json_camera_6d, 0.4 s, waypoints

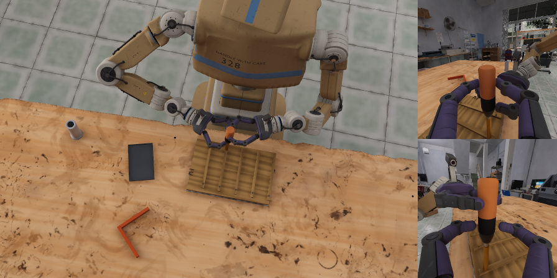R 76 -1 1718, 85 51 -16, -53 78 -33, 37, tips 0 -27 130, 0 26 131. L 76 -20 1681, -98 19 -9, -21 -91 35, 23, tips 0 20 145, 0 -19 145. Base. Camera 1742, 2 -37 -93
{"right": {"position": [0.076, -0.001, 1.718], "rotation": [0.039, -0.361, -0.932, -0.530, 0.783, -0.326], "gripper": 0.037, "thumb": [0.000, -0.027, 0.130], "index": [0.000, 0.026, 0.131]}, "left": {"position": [0.076, -0.020, 1.681], "rotation": [0.019, -0.365, -0.931, -0.208, -0.912, 0.354], "gripper": 0.023, "thumb": [0.000, 0.020, 0.145], "index": [0.000, -0.019, 0.145]}, "base": [0.000, 0.000, 0.000]}

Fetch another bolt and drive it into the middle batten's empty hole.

{"right": {"position": [0.079, 0.000, 1.717], "rotation": [0.032, -0.381, -0.924, -0.530, 0.778, -0.339], "gripper": 0.031, "thumb": [0.000, -0.023, 0.130], "index": [0.000, 0.023, 0.131]}, "left": {"position": [0.076, -0.020, 1.682], "rotation": [0.018, -0.364, -0.931, -0.206, -0.912, 0.353], "gripper": 0.008, "thumb": [0.000, -0.006, 0.132], "index": [0.000, 0.017, 0.126]}, "base": [0.000, 0.000, 0.000]}
